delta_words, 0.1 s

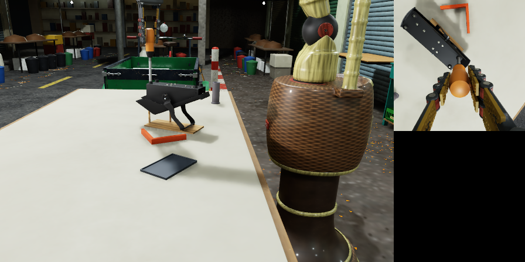R -179 51 1278, -4 100 2, -92 -3 -38, 36. Base. Camera 400, 0 31 95, 100 -1 0

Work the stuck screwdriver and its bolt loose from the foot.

R up 3 tipaway 0 close 16 B500500500
